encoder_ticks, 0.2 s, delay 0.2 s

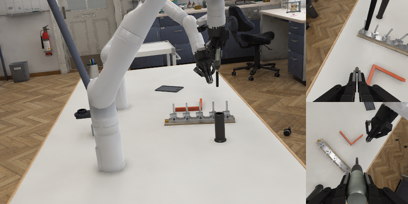R joints 10 35 -36 69 6 67 90, 532 24 300, 5 34 -94, 77 58 25, 32. L joints -45 50 -63 108 22 32 55, 528 220 138, 17 -52 -84, -96 -28 -1, 3. Camera 217 -1520 623, 1 95 -31, 99 -4 -10
2159,2443,1644,2838,2117,2805,3068,32,1535,2620,1336,3275,2304,2416,2672,3

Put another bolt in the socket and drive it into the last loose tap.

2096,2431,1586,2968,2050,2629,3114,22,1583,2751,1281,3154,2334,2585,2842,0
